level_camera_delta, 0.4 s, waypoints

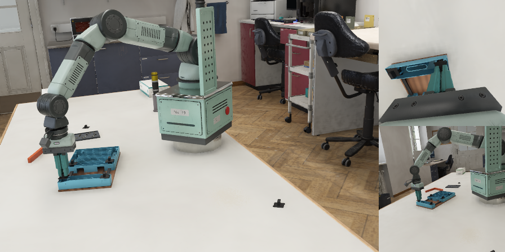R -443 527 1266, 0 100 1, -100 0 -6, 7. Camera 1347, -2 30 95, 100 6 0

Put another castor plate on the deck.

R500510500499501500493
